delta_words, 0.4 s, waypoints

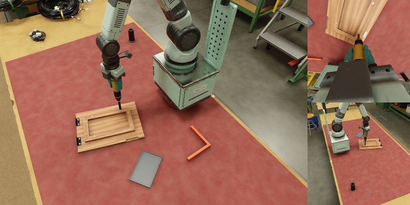R -179 727 728, 0 100 1, -79 0 62, 32. Camera 1690, -1 76 65, 100 1 0

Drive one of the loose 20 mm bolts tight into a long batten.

R down 1 close 32
